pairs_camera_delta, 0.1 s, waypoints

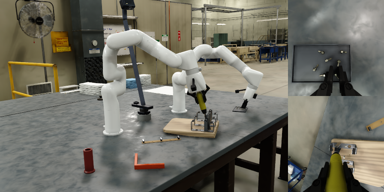R 321 17 1513, 30 95 9, -89 24 39, 33. L 796 73 2110, -27 90 33, 46 -19 87, 14. Camera 538, -4 -98 -19

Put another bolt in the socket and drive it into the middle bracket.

R: position x=+0 y=+0 z=+1 rotation rx=+0.7 ry=+0.2 rz=-0.2 grip=-33 | L: position x=+0 y=+0 z=+0 rotation rx=-0.2 ry=+0.6 rz=+0.3 grip=-8
